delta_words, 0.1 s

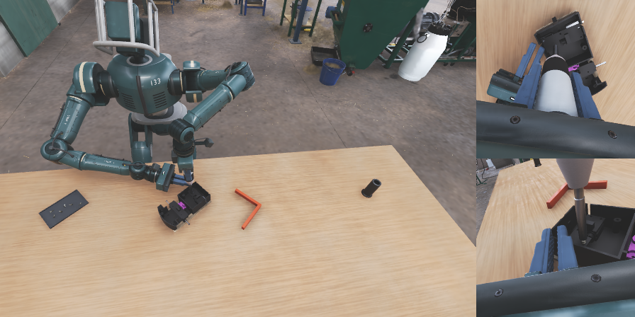R -157 796 548, 97 20 -9, -9 0 -100, 7. L -141 681 511, 0 100 0, 15 0 -99, 37. Base. Camera 863, 5 75 65, 100 -6 0

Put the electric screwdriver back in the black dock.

R left 1 down 5 tipleft 1 open 1 L up 8 tipaway 0 close 35 B500500500
